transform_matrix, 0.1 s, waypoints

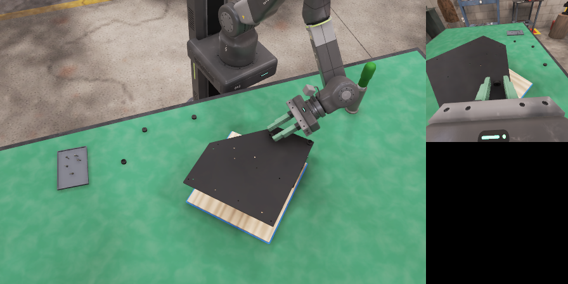R 514 -183 147, -20 -86 -47, -98 22 1, 28. Camera 996 -699 1057, -49 31 -81, 53 85 0
matrix: -0.098 -0.975 -0.199 0.514 -0.462 0.222 -0.859 -0.183 0.881 0.008 -0.472 0.147; gripper: 0.028

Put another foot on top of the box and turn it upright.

matrix: -0.171 -0.975 -0.141 0.513 -0.764 0.221 -0.606 -0.188 0.622 0.004 -0.783 0.152
